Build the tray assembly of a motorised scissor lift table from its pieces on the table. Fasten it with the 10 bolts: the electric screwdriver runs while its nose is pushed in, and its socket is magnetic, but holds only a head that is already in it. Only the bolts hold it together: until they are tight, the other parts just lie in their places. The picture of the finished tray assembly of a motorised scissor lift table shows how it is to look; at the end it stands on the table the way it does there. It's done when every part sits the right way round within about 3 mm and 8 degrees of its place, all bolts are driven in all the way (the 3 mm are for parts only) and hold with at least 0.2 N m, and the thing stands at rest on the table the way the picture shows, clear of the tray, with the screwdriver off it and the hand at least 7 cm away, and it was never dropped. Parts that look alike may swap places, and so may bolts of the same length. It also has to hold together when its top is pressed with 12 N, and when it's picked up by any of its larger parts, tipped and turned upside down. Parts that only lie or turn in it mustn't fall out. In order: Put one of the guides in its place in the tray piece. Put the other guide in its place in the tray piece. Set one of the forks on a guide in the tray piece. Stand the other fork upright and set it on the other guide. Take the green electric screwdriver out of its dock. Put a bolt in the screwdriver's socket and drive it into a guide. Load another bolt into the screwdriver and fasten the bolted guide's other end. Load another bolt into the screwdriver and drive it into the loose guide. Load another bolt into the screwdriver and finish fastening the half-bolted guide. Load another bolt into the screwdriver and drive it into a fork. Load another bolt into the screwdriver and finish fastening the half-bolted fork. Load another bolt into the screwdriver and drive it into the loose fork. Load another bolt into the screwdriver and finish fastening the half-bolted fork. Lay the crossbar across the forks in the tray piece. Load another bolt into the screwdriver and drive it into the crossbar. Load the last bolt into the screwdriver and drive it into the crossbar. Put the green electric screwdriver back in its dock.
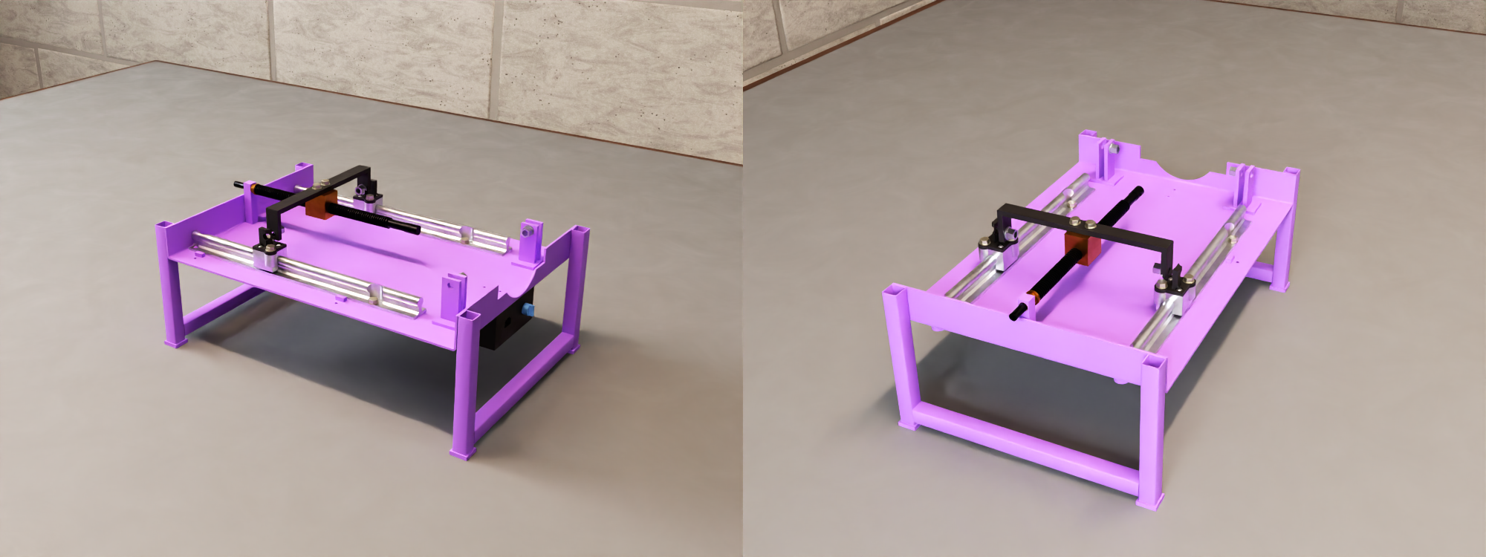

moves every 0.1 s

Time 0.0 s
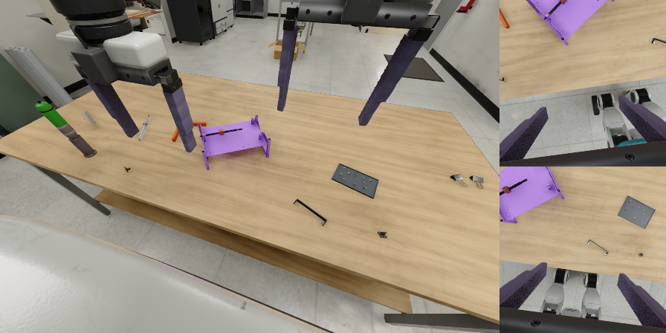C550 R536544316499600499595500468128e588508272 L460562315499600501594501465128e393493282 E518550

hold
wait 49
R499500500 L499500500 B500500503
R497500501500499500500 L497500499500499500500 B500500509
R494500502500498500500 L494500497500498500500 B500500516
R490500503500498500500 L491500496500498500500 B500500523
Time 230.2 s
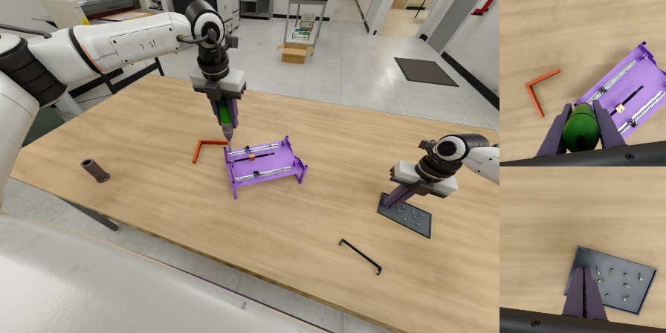C550 R623635318499600499588501453002e624550246 L488588366505598521594502465037e418527316 E518550

L500506500
hold
L500504500
hold
L500504500
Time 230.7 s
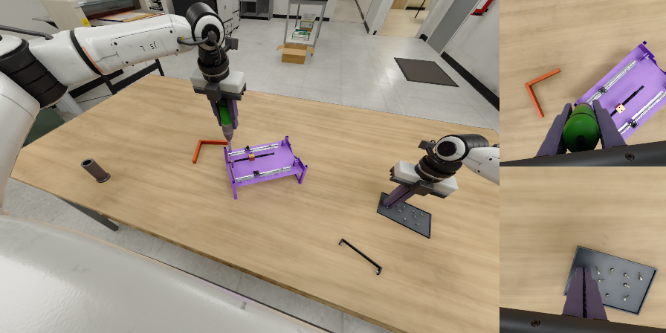C550 R623635318499600499588501453002e624550246 L488589366505598521593503465037e418528317 E518550

hold
hold
hold
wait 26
R500498500
R499494500500501500500
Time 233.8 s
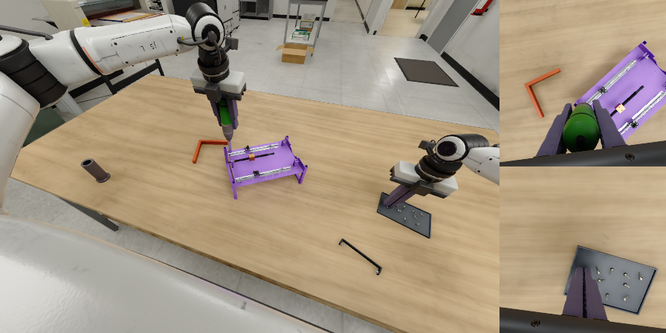C550 R623635318499600499588501453002e624550246 L488589366505598521593503465037e418528317 E518550

R495487500501504502500
R489481500502507505500
R481476500504512510500
R473473499505517514500
R466473498506520517500
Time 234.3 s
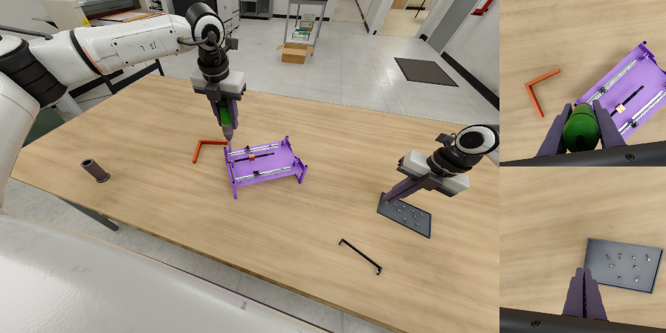C550 R615624318486599507577515438002e628548239 L488589366505598521593502465037e418528317 E518550

R462475498506522519500e512497474
R459480498504522521500 L500502500499499499500
R457485498503522523500 L500500500499498499500
R454490498502522524500 L500494500500497500500
R453493498501521524500 L500485500500496500500
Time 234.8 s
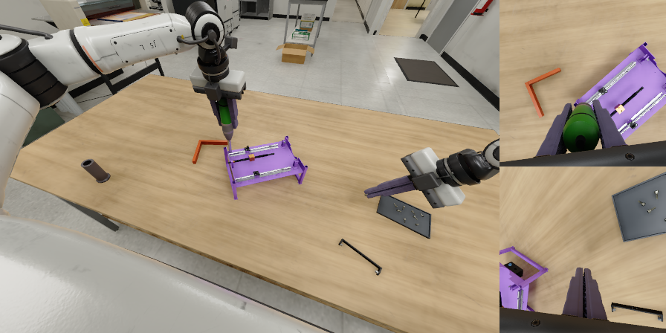C550 R594614317459588525538541417002e633549225 L488589366505598520594502466037e418527316 E518550

R453496497499519525500 L500472500500496499500
R453496496498518526500e502509485 L500463499500497500500
R453496497497517527500 L504464496500497500500e507482498
R453495497496516527500 L509467492500496500500
R454496497495514528500 L514475485500493500500
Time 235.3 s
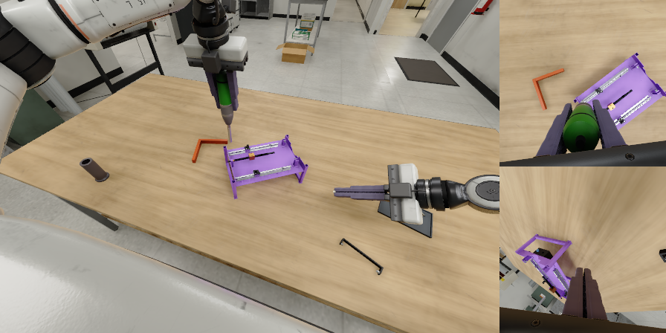C550 R568610316434563542485543411002e634554217 L489572365504598521596502473037e422518316 E518550

R454500496494513528500 L520485477500490500500
R456505496493511528500 L527495471500486500500
R459508496493509528500 L532500466500483500500
R462510499494508525500 L534503463500480500500
R465510502495506520500 L534504461500479500500
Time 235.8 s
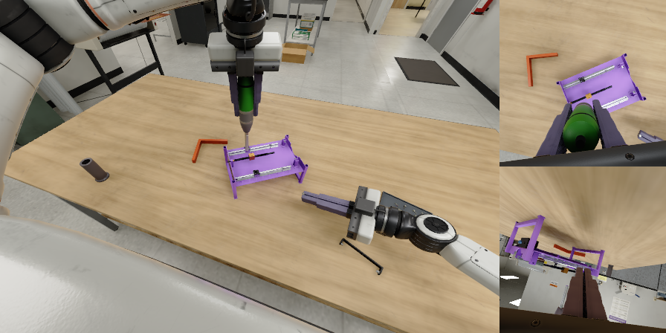C550 R542612314419526553448510415002e627572215 L505568348497598521600502502037e433514317 E518550

R471508504497504513500e479533499 L534504461500479500500
R478506505498502507500e482525500 L533504462500478500500
R485504505499501503500 L532505464499479499500
R491502504 L530506467499480499500
R495501502 L524511471500483500500
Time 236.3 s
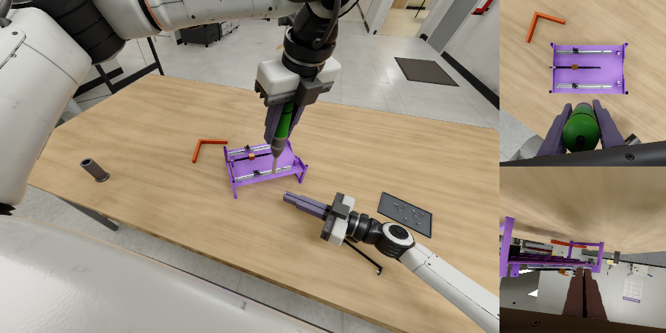C550 R531615317418517555444500417002e619584216 L521571329490598519593502538037e454511317 E518550

L518515477500487500500e522501497
R500500500 L511517486500492499500
L505516494500496499500
L501512498
L500506500
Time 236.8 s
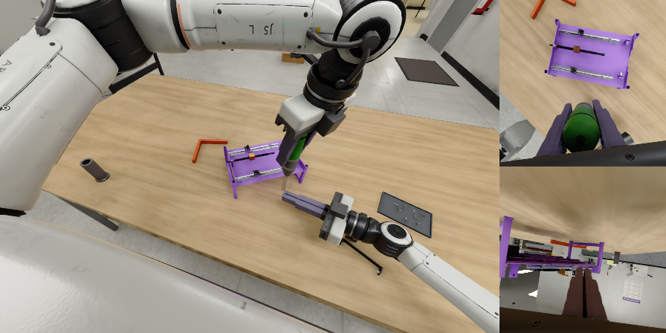C550 R531616317418517555444500417002e619584216 L528581321487598517584502554037e461513317 E518550

R500500500 L500502501
hold
hold
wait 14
L500499499
L501499498
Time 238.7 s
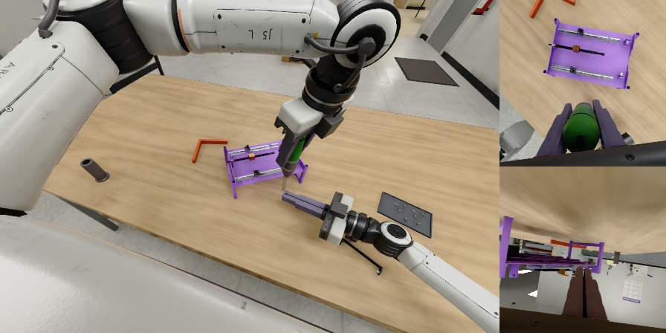C550 R531616317418517555444500417002e619584216 L528581321487598517584502554037e461514317 E518550

L503500498
L503501498
R500499500 L502502498
L501502498
L501501499
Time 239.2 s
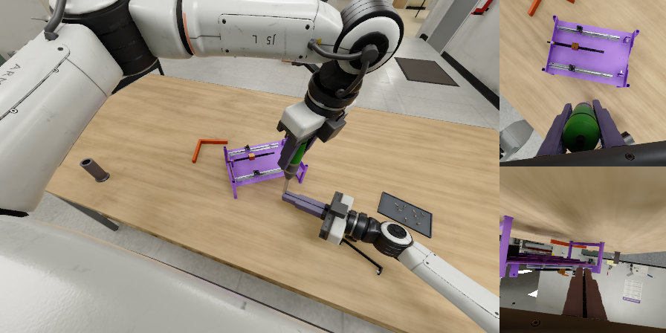C550 R531615317418517555444500417002e619584216 L529583320487598517584502554037e462514317 E518550

L501501500
L500500500500503500500
L500500500500509500500
R500499500 L501500500500516500500
L502500500500522500500
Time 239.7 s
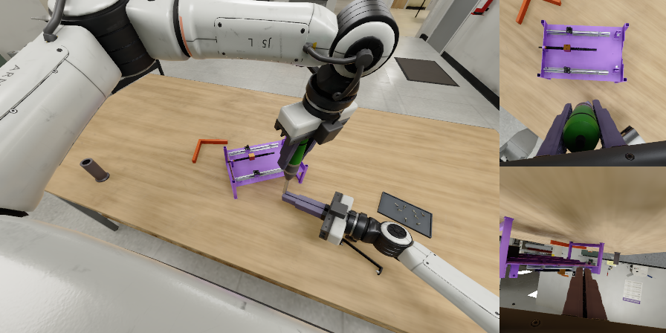C550 R531616317418518555444500417002e619584216 L530583320490598519593502538037e461515317 E518550

L502500501500525500500
L502499500499526500500
L502499500499526500500
L503499499499526500500
L503499499499527500500
